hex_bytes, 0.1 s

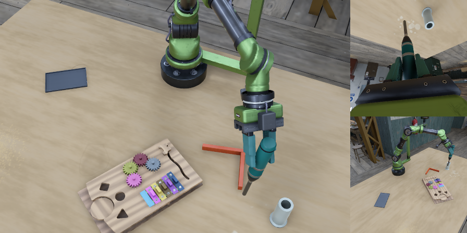R 190 717 460, 9 80 -59, 95 11 29, 36. Camera 993, 0 78 63, 100 0 0

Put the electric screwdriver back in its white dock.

7638F48607937FC7ECFF5
